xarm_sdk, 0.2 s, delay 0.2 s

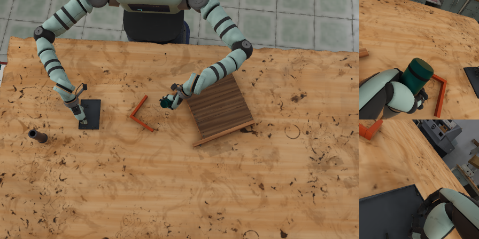R 675 -282 9, 0 1 -100, 92 38 0, 4, tips 15 27 90, 15 51 92, 6 36 62. L 606 85 135, -31 -80 -51, -79 -8 61, 0, tips 12 -43 100, 19 -40 102, 4 -31 96. Base. Camera 1035 175 1466, -25 -1 -97, -5 100 1
right.set_servo_cartesian([675.2, -282.5, 9.1, -180.0, -0.3, 112.4])
right.set_gripper_position(42)
right.move_thumb(14.5, 27.4, 90.2)
right.move_index(15.1, 51.4, 91.9)
right.move_middle(5.6, 36.4, 62.0)
left.set_servo_cartesian([606.4, 84.8, 135.3, 129.9, -37.3, -48.2])
left.set_gripper_position(0)
left.move_thumb(11.9, -42.6, 99.8)
left.move_index(18.6, -39.8, 102.2)
left.move_middle(4.2, -31.3, 96.3)
base.move(0.0, 0.0, 0.0)

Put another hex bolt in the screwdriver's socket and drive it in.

right.set_servo_cartesian([674.7, -281.9, -0.4, -180.0, -0.4, 112.4])
right.set_gripper_position(0)
right.move_thumb(14.5, 31.4, 90.2)
right.move_index(15.2, 47.4, 91.8)
right.move_middle(5.6, 36.4, 62.2)
left.set_servo_cartesian([603.3, 88.4, 131.5, 130.2, -37.1, -48.4])
left.move_thumb(15.9, -51.2, 96.9)
left.move_index(16.2, -29.9, 96.8)
left.move_middle(4.2, -30.0, 95.8)
